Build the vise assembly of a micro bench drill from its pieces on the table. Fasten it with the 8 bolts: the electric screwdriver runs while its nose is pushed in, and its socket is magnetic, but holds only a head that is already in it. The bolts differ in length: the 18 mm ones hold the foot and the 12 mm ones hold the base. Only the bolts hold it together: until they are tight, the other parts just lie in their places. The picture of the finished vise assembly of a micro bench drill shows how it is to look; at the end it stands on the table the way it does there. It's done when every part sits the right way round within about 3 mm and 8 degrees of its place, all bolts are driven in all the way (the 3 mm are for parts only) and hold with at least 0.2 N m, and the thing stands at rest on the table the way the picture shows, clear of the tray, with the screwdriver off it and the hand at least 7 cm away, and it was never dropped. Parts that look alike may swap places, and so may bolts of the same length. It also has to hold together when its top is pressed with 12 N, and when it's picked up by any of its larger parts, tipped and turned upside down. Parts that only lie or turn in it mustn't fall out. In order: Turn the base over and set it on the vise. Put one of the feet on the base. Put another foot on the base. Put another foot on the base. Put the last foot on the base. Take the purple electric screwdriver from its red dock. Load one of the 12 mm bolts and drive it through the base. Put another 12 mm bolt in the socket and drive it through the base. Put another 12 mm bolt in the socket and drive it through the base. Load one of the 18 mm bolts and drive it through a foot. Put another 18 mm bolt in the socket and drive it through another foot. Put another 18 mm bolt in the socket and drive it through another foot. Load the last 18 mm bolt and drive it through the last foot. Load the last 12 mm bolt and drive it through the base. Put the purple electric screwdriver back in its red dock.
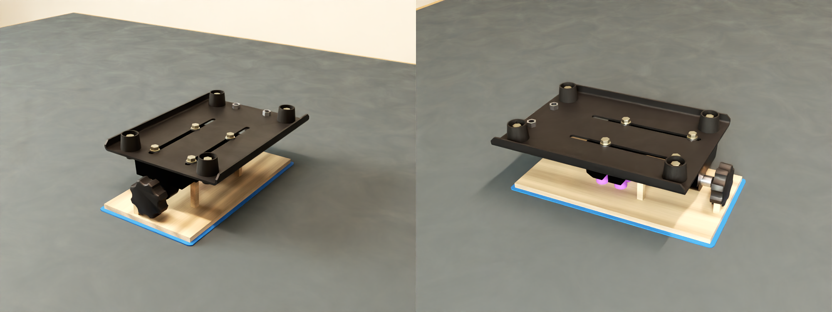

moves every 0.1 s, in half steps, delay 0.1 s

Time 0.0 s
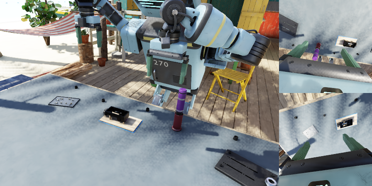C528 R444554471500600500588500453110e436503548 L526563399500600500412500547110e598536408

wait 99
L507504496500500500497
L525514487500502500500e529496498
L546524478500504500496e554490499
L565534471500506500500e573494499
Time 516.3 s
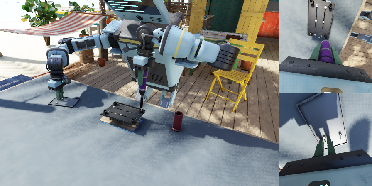C528 R389639486494600502472500404012e381579561 L508587440497600502547500588033e583548423

R501504502
R501504502
R500500500
hold
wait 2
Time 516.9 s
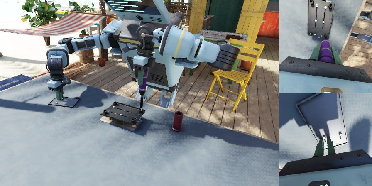C528 R389639486494600502472500404012e381580562 L508587440497600502547500588033e583548423

hold
hold
R500500500500500500488
hold
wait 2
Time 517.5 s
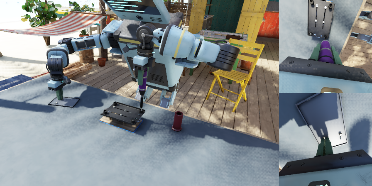C528 R389639486494600502472500404002e381580561 L508587440497600502547500588033e583548423

hold
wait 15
L500500500
L500502500
L500504500
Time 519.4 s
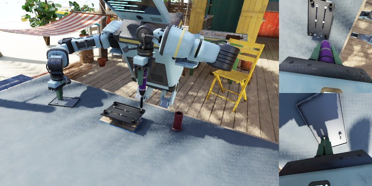C528 R389639486494600502472500404002e381580561 L508587440497600502547500588033e583548423

L500504500
L501504502
L501506502
L500506500
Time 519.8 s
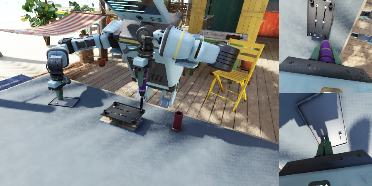C528 R389639486494600502472500404002e381580561 L508588440497600502547500588033e583549422

L500504500
L500504500
L500504500
L500504500
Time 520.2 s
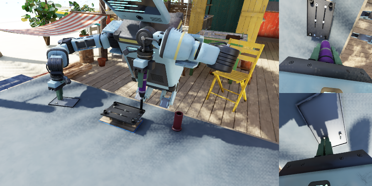C528 R389639486494600502472500404002e381580561 L508590440497600502547499588033e584550422

L500504500
L500504500
L500506500
L500498500
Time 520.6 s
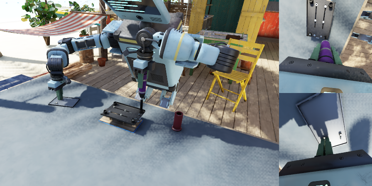C528 R389639486494600502472500404002e381580561 L508590440497600502547499588033e584550422

hold
hold
hold
hold
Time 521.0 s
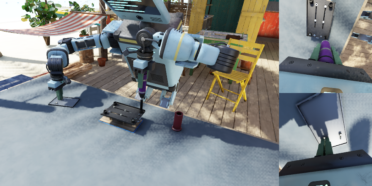C528 R389639486494600502472500404002e381580561 L508590440497600502547499588033e584550422

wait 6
L500500500
L500506500
L500510500
L500510500
hold
L500508500
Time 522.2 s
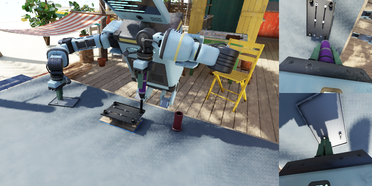C528 R389639486494600502472500404002e381580561 L508591440497600502547500588033e584551422

hold
L500510500
hold
hold
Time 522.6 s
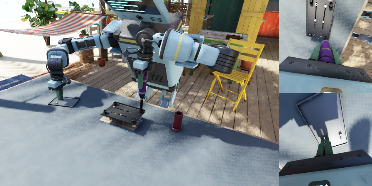C528 R389639486494600502472500404002e381580561 L508591440497600502547500588033e584551422

L500508500
L500510500
hold
hold
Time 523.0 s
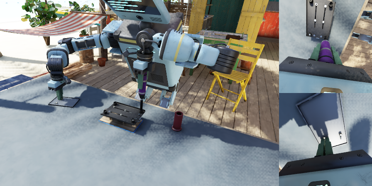C528 R389639486494600502472500404002e381580561 L508592440497600502547500588033e584551422

hold
L500510500
hold
hold
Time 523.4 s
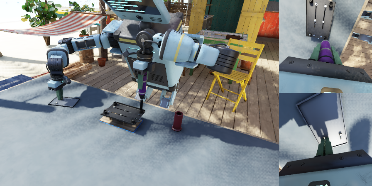C528 R389639486494600502472500404002e381580561 L508592440497600502547500588033e584551422

L500510500
hold
hold
hold
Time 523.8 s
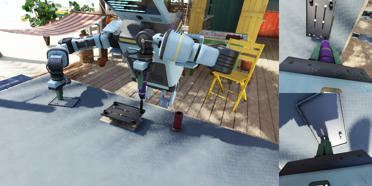C528 R389639486494600502472500404002e381580561 L508592440497600502547500588033e584551422

L500510500
hold
hold
L500510500
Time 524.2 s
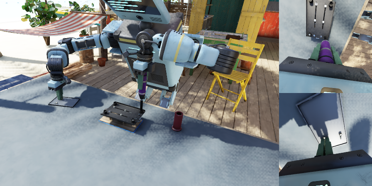C528 R389639486494600502472500404002e381580561 L508592440497600502547500588033e584551422

hold
hold
L500510500
hold
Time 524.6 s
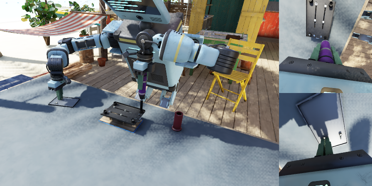C528 R389639486494600502472500404002e381580561 L508592440497600502547500588033e584551422

L500510500
hold
hold
L500510500
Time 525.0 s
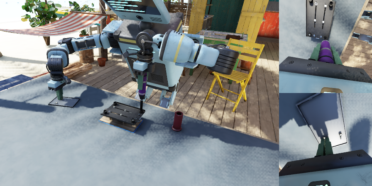C528 R389639486494600502472500404002e381580561 L508593440497600502547500588033e584552422

hold
L500510500
hold
L500510500
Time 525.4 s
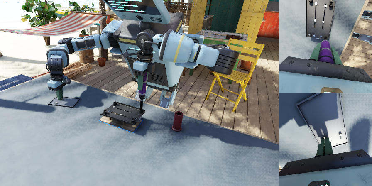C528 R389639486494600502472500404002e381580561 L508593440497600502547500588033e584552422

hold
hold
L500510500
hold
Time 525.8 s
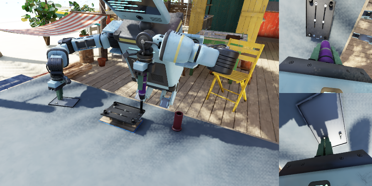C528 R389639486494600502472500404002e381580561 L508593440497600502547500588033e584552422

L500510500
hold
hold
hold
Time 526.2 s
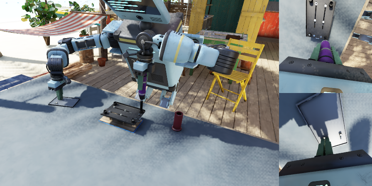C528 R389639486494600502472500404002e381580561 L508593440497600502547500588033e584552422

hold
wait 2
Le441678492
hold
hold
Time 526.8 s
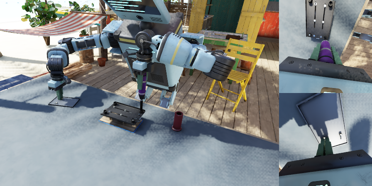C528 R389639486494600502472500404002e381580561 L508593441498600500549501587033e581558421

L501512494
hold
hold
L500510500
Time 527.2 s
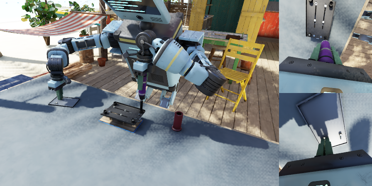C528 R389639486494600502472500404002e381580561 L508593440497600502547500588033e576573421

hold
hold
hold
hold
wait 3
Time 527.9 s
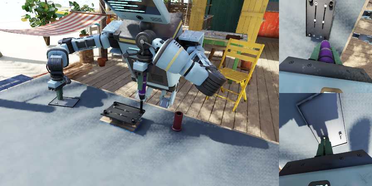C528 R389639486494600502472500404002e381580561 L508593440497600502547500588033e576573421

hold
hold
hold
hold
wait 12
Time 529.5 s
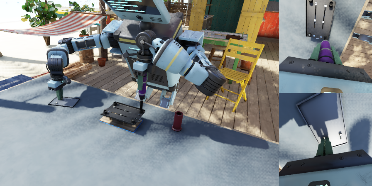C528 R389639486494600502472500404002e381580561 L508593440497600502547500588033e576573421

hold
hold
hold
hold
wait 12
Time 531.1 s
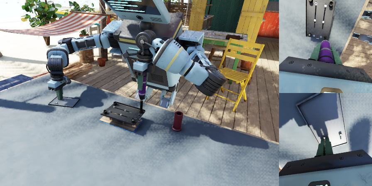C528 R389639486494600502472500404002e381580561 L508593440497600502547500588033e576573421

hold
hold
hold
hold
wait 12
